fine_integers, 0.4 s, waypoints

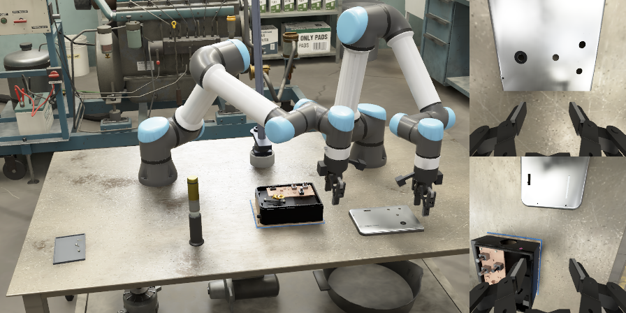R 535 129 137, -16 -1 -99, 99 5 -16, 66. L 520 441 50, 0 0 -100, -100 3 0, 66. Camera 2127 -376 1045, -90 11 -43, 14 99 -3
53509,12888,13671,-20873,-21917,1806,6609,51991,44138,4961,-21855,22550,-10,6601

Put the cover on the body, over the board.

51651,19017,9515,-22473,-21876,166,6609,51992,44125,4966,-21854,22555,-18,6601
